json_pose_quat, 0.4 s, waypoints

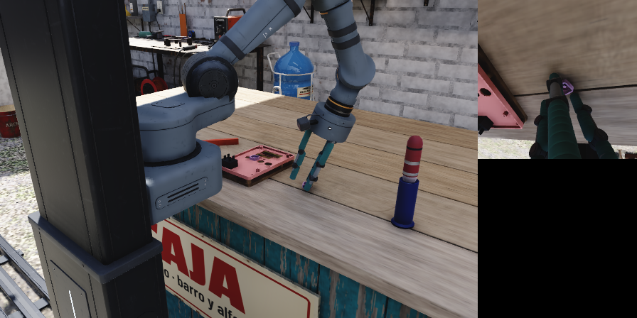R 448 -68 786, -15 31 -94, 42 -84 -34, 42. Base. Camera -362 -597 1242, 67 63 -38, 68 -73 -2
{"arm": {"position": [0.448, -0.068, 0.786], "rotation": [0.170, -0.958, -0.226, 0.040], "gripper": 0.042}, "base": [0.000, 0.000, 0.000]}

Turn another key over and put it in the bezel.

{"arm": {"gripper": 0.021}}
